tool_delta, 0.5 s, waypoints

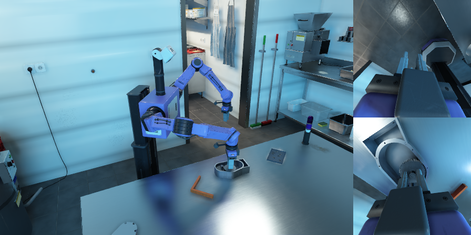R 278 897 1181, 0 100 0, -4 0 -100, 25. L 355 862 1740, 1 100 0, -52 1 -85, 25. Base. Camera 964, -2 43 90, 100 5 0

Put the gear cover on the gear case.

R474523465500500517501 L500500500 B500500500
